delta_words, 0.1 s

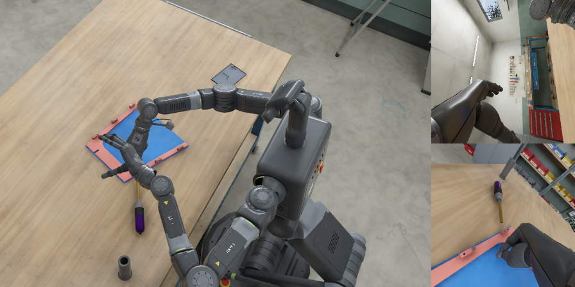R -107 1613 1071, 0 100 -1, -35 -1 -94, 0, tips 11 51 121, 19 40 121, 7 45 63, -10 43 56, -21 42 51. L -194 1305 870, -94 33 9, 8 48 -87, 96, tips 15 12 123, 21 -106 124, 4 -107 125, -13 -107 121, -27 -101 104. Base. Camera 1631, 10 80 59, 99 -12 0

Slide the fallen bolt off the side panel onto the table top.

R right 2 away 1 ccw 6t505502499i500501500m500500500r500500500l500500500 L right 0t500499500i500500500m501500500r500500500l499497499 B500500500
